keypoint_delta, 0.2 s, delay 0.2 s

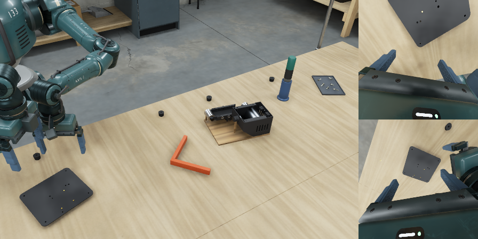R -391 603 627, -1 100 0, 16 0 99, 110. L -354 710 741, 0 100 1, -100 0 -1, 110. Base. Camera 794, 0 63 78, 100 0 0

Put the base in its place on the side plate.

R513544451427499539575500460 L500500501500500498500500498 B500500500
